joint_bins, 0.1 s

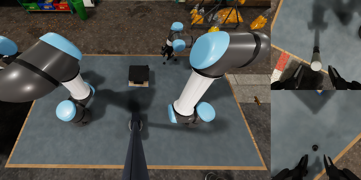R joints 1 17 110 126 90 50, 593 -275 97, -1 0 -100, 75 66 0, 41. L joints -67 -15 117 102 90 -129, 334 713 254, 1 0 -100, -88 -47 -1, 63. Camera -99 1 842, 43 0 -90, 1 -100 0

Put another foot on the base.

127 132 130 133 128 127 123 128 128 128 128 128 128 187
